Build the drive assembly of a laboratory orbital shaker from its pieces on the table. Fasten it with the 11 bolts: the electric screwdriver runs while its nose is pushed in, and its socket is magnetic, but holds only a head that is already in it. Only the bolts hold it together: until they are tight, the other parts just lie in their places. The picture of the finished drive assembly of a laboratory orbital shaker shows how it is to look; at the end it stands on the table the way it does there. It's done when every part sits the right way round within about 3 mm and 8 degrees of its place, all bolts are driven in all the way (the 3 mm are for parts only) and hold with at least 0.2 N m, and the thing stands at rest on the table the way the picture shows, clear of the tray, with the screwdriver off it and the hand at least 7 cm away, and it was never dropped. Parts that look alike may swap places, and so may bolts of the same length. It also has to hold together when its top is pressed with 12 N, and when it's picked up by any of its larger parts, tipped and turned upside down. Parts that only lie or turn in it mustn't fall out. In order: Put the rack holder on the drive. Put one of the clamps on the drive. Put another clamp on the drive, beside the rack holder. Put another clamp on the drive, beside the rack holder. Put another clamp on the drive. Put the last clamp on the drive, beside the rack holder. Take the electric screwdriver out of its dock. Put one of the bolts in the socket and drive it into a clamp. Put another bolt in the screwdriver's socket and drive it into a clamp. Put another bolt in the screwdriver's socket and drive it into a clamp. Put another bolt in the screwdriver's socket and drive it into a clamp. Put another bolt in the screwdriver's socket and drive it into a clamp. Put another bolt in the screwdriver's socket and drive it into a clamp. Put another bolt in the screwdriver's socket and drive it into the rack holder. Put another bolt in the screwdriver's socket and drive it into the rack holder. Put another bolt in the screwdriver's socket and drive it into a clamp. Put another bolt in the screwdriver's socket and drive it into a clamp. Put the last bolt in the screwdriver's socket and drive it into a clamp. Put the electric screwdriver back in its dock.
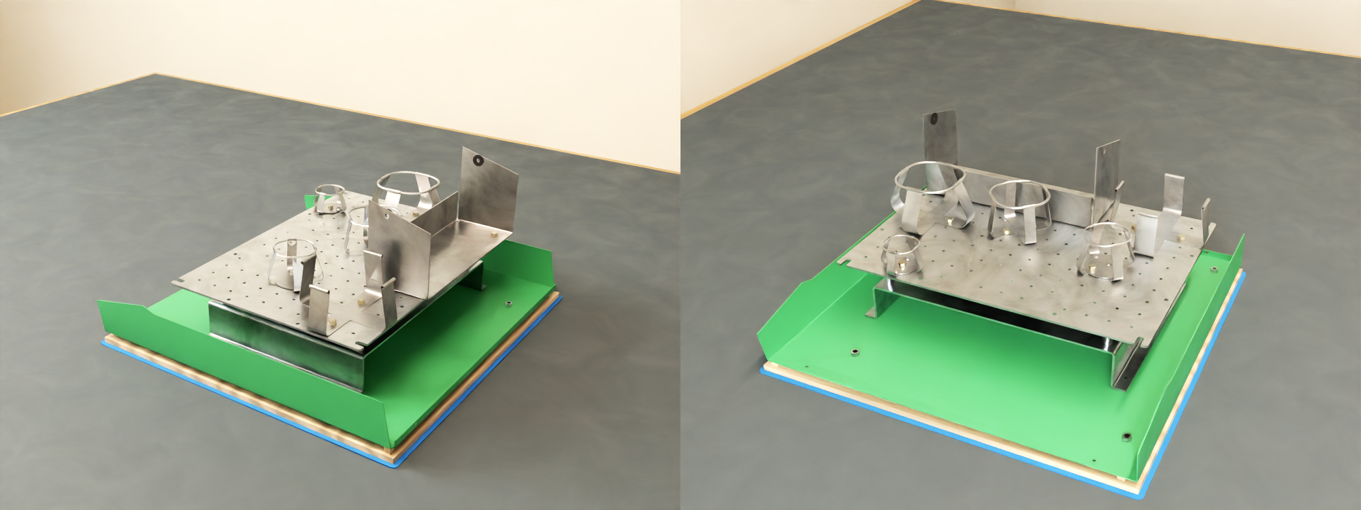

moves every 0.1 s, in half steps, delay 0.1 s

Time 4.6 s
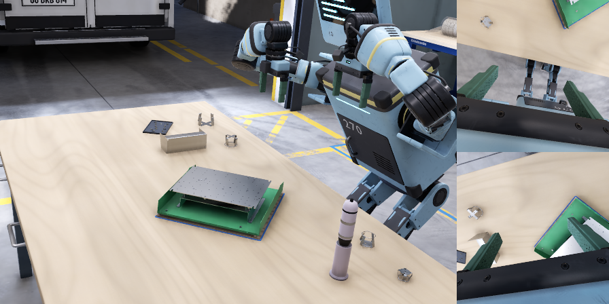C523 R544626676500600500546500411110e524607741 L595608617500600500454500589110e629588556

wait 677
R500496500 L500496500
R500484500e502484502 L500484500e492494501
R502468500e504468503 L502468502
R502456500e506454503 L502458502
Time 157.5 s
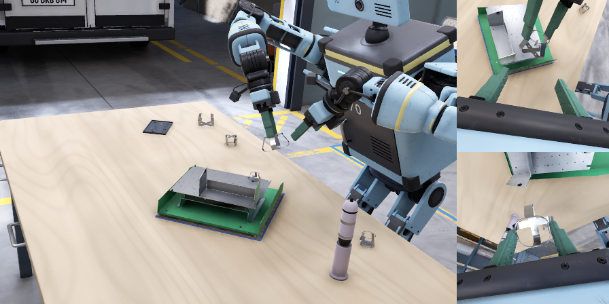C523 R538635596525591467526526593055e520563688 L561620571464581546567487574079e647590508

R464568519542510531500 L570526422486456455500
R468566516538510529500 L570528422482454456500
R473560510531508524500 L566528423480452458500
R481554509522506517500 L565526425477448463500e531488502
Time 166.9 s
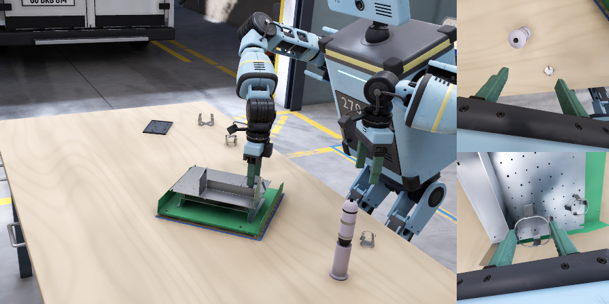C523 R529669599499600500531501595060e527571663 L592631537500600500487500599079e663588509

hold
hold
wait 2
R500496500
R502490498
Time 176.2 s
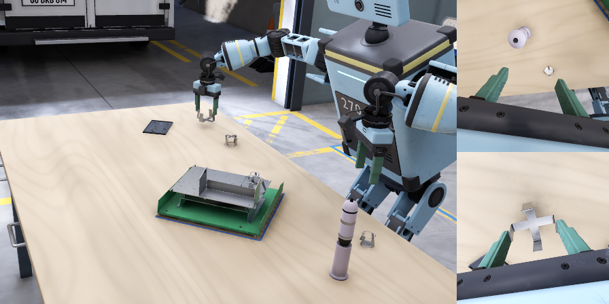C523 R487680780501600501592500461077e560600778 L592631537500600500487500599079e663588509

R498488406498426498500
R499486401500424498500
R496484396498424500500
R494484392498422500500
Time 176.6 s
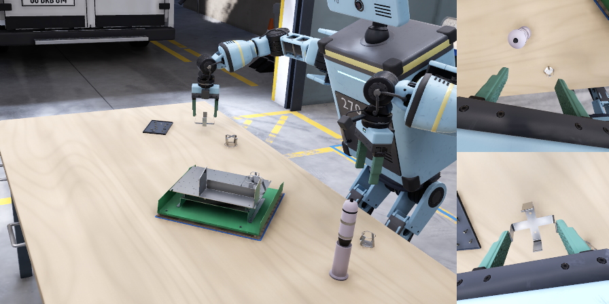C523 R486677758501600501599499516077e557599777 L592631537500600500487500599079e663588509

R498486393498422498500
R498488395498422498500
R495486400498422500500
R495486402498424500500
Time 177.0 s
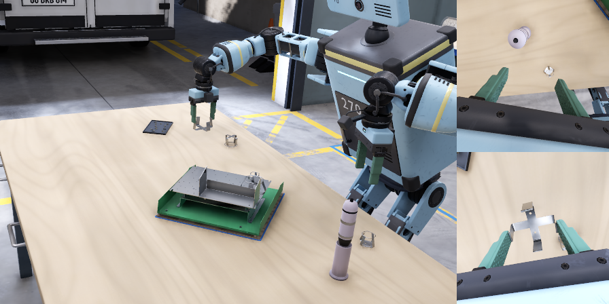C523 R485674736501600501573499568077e549597772 L592631537500600500487500599079e663588509

R499486397498422498500
R501490397498422498500
R499490397498422500500e450486456
R499488399498424500500
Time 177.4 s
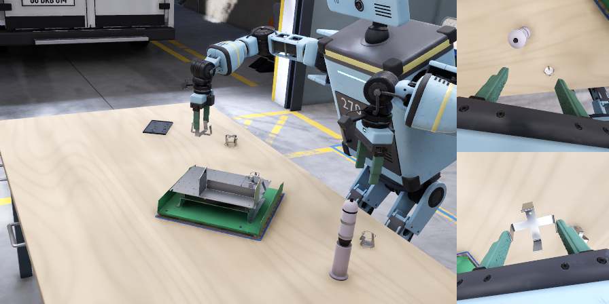C523 R485671714502600500523499597077e539596764 L592631537500600500487500599079e663587509

R497486400498422500500
R497488400498422500500
R495486400498422500500e451486436
R493486400498424500500
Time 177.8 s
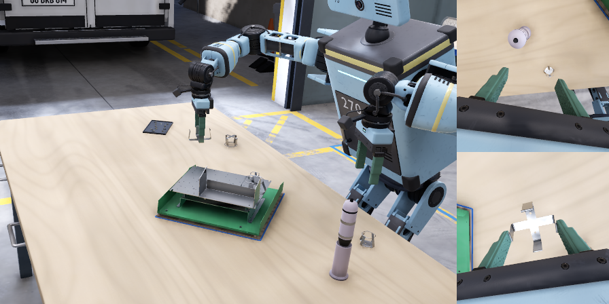C523 R484669692502600500465500594077e528593752 L592631537500600500487500599079e663587509

R490486396498422500500
R494490396498422498500
R496484396496422501500
R499484401496424501500e469490421
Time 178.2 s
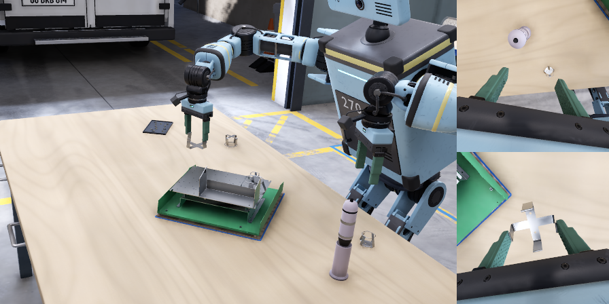C523 R482666670502600500419502558077e519592735 L592631537501600500487500599079e663587509

R499484401498422500500
R497484400498422500500
R497484398498422500500
R497486400496422501500
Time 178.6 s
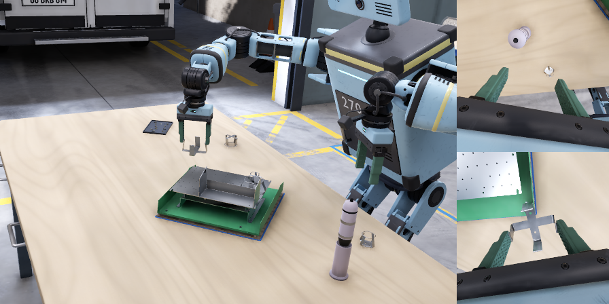C523 R482662648503600500400503504077e514591716 L592631537500600500487500599079e663587509

R497488402496422501500
R497486400496422501500
R499484397498422502500
R501486397498422502500
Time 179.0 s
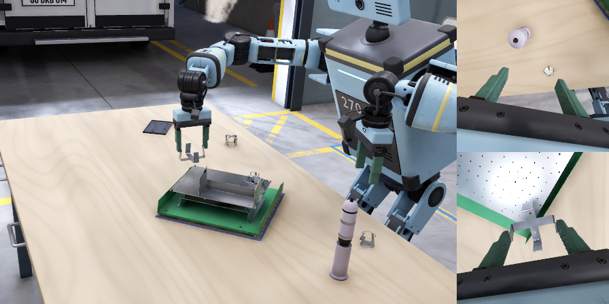C523 R481659626503600499415503448077e513592695 L592631537501600500487500599079e663587509

R501488399496422501500
R498490409496430501500
R497492420498438502500
R498500438498450502500
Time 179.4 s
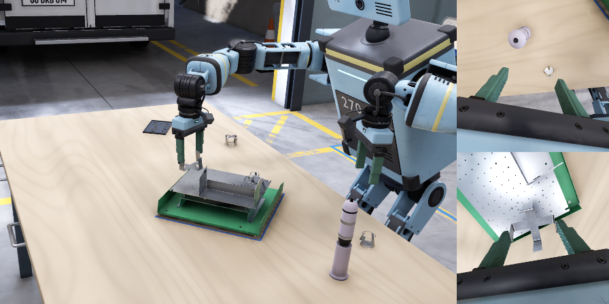C523 R481657606504600500453501412077e518595672 L592631537501600500487500599079e663587509

R498516458498466502500
R499532474498480500500
R498544488500490500500
R497542496
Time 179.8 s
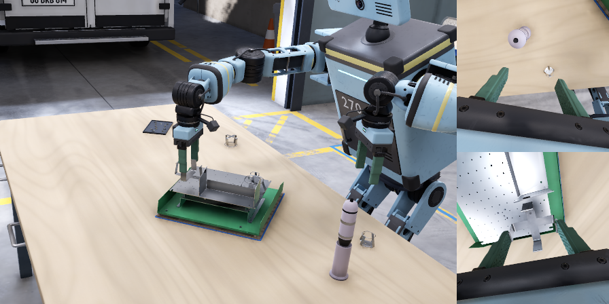C523 R481663600504600500469501405077e523599662 L592631537500600500487500599079e663587509

R498532500
R498518500
hold
hold
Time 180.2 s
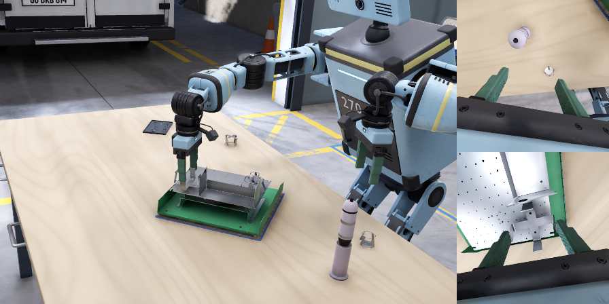C523 R481667599504600500469501405077e524602661 L592631537500600500487500599079e663587509

hold
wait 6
R498502500
R498506500498500502500
R500508500
